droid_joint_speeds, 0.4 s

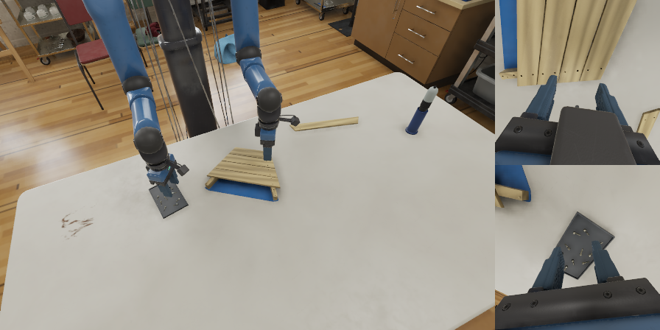R joints 1 1 100 0 -101 125, 439 -220 89, -1 0 -100, 81 -59 -1, 44. L joints -11 -1 102 0 -100 -110, 428 147 90, 1 -1 -100, -86 51 -2, 62. Torso joints 749. Base. Camera 1055 -150 832, -61 21 -76, 38 92 -6

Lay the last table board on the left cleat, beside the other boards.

[0.00, 0.00, 0.00, 0.00, 0.00, 0.00, 0.53, 0.63, -0.21, 0.21, 0.00, -0.02, -0.45, 0.34, 0.000, 0.000, 0.000, 0.000]
